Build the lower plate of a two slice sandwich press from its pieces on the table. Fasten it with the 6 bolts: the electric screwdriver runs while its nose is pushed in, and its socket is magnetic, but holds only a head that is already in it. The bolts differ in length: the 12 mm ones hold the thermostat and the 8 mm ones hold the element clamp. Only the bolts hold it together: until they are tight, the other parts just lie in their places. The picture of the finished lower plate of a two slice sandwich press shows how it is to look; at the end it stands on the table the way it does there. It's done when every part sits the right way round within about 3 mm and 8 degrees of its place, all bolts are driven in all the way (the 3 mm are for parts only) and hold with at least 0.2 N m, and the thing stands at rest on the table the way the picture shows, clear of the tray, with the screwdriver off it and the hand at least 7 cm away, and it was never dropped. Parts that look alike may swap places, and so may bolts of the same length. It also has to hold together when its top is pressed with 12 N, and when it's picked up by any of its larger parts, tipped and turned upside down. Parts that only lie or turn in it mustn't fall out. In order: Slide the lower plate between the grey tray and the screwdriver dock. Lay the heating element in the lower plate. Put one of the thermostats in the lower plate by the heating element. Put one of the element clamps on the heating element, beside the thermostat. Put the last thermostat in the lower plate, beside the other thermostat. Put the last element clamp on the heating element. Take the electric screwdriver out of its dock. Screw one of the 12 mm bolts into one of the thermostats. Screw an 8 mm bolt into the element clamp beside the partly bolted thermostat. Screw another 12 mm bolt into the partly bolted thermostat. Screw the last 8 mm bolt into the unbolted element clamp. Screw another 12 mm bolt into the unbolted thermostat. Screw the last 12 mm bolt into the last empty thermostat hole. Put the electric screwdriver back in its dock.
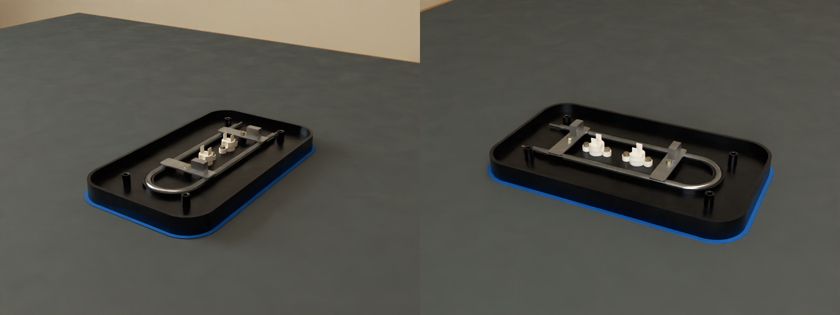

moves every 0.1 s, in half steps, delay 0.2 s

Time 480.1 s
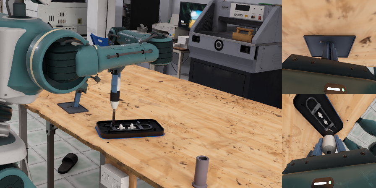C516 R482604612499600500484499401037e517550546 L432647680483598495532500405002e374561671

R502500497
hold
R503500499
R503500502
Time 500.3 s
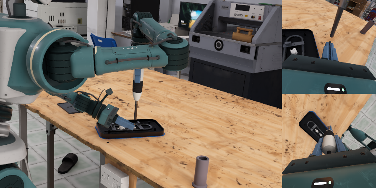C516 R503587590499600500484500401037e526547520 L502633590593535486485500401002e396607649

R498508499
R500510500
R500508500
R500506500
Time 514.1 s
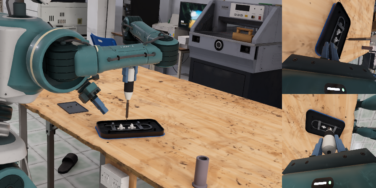C516 R494593611499600501432500426037e520550539 L470633629567573485544445429006e368580668

R498524506 L438500594469452544500
R499516502 L434498593471450543500
R498510499 L432500592474448543500
R500504500 L431500594479446543500
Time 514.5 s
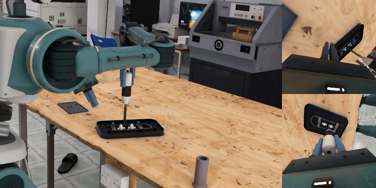C516 R492600615499600501432500426037e518553544 L457633648547587484580451465006e360571669

L431498594483444544500
L434498593486444543500
L435500591489444543500
L445514576491454535500
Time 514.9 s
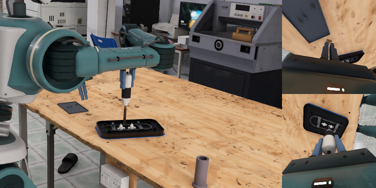C516 R492601615499600501432500426037e518553544 L443633668524596485597477507006e356567668

L461528556495466526500
L479536532497482515500
L491532513
L499524502
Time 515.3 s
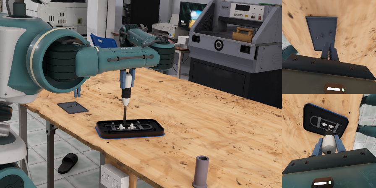C516 R492601615499600501432500426037e518553544 L433637682507598483593500537006e358567669

L502518501
L503510499
hold
hold
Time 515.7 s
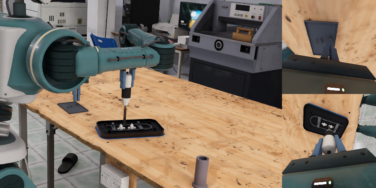C516 R492601615499600501432500426037e518553544 L432641683506598483593501538006e360568669

hold
hold
hold
hold
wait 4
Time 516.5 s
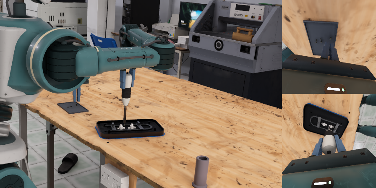C516 R492601615499600501432500426037e518553544 L432641683506598483593501538006e360569669

hold
hold
hold
hold
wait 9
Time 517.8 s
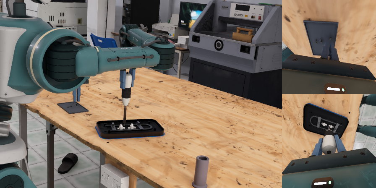C516 R492601615499600501432500426037e518553544 L432641683506598483593501538006e360569669

hold
hold
hold
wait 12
L499502502
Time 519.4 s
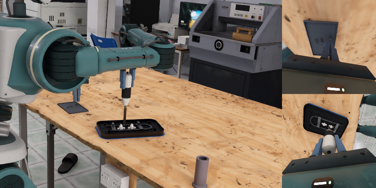C516 R492601615499600501432500426037e518553544 L432641683506598483593501538006e360569669

L501508503
L502512501
L500512500
L500510500
L500510500
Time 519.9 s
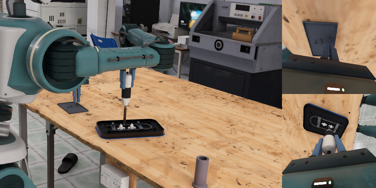C516 R492601615499600501432500426037e518553544 L432643683506598483593500538006e360569669

L500510500
L502510501
L502508501
L500506500
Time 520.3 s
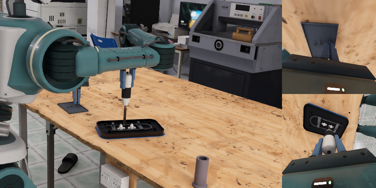C516 R492601615499600501432500426037e518553544 L432645683506598483593501538006e361570669

L498506499
L500506500e503494502
L500506500
L500500500
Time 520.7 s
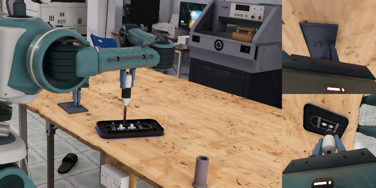C516 R492601615499600501432500426037e518553544 L433647683506598483593500538006e361571669

hold
hold
hold
hold
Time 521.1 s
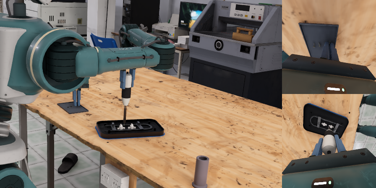C516 R493601615499600501432500426037e518554544 L433647683506598483593501538006e361570669

hold
L500500500500500500497
hold
hold
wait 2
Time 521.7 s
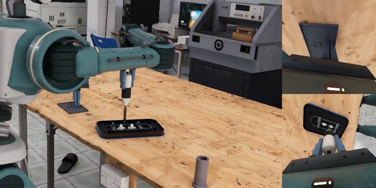C516 R492601615499600501432500426037e518554544 L433647683506598483593501538002e361570669

hold
hold
hold
hold
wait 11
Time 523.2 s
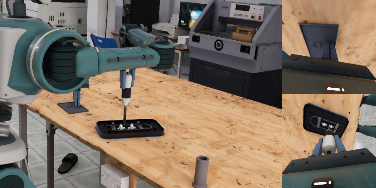C516 R492601615499600501432500426037e518554544 L433647683506598483593501538002e361570669

hold
hold
hold
hold
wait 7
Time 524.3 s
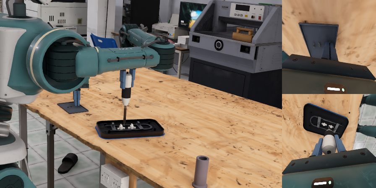C516 R492601615499600501432500426037e518554544 L433647683506598483593501538002e361570669

hold
hold
hold
hold
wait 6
